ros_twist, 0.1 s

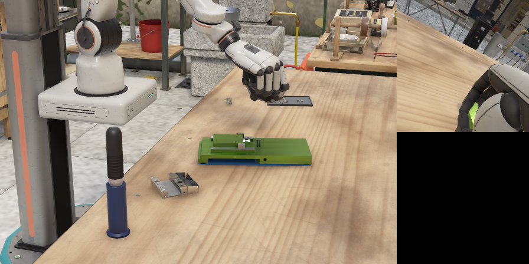R 626 -105 859, 18 5 -98, 95 -28 16, 0, tips 24 58 154, 26 74 157, 9 64 89, -14 61 79, -31 59 72. Base. Camera 960 -1852 1415, -28 90 -34, 96 30 0

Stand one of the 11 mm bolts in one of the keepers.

twist: {linear: {x: -0.009, y: -0.036, z: 0.001}, angular: {x: 0.02, y: -0.01, z: -0.24}}
gripper: {position: 0.000}
thumb: {thumb_x: 0.000, thumb_y: 0.000, thumb_z: 0.000}
index: {index_x: 0.000, index_y: 0.000, index_z: 0.000}
middle: {middle_x: 0.000, middle_y: 0.000, middle_z: 0.000}
ring: {ring_x: 0.000, ring_y: 0.000, ring_z: 0.000}
little: {little_x: 0.000, little_y: 0.000, little_z: 0.000}
cmd_vel: {linear: {x: 0.000, y: 0.000}, angular: {z: 0.00}}
